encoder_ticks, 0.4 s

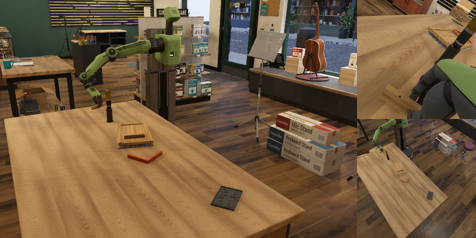R joints -56 81 39 65 73, 194 -678 53, -1 11 -99, 97 25 2, 11, tips 14 33 124, 23 60 125, 6 59 126, -10 43 56. Torso joints 664. Base. Camera 2390 -1289 750, -81 48 -34, 51 86 1
1411,2971,2491,2792,2876,11,14,33,124,23,60,125,6,59,126,-10,43,56,664,0,0,2048

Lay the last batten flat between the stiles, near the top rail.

1412,2968,2497,2783,2874,0,14,46,120,23,55,123,6,52,123,-10,42,56,703,0,0,2048
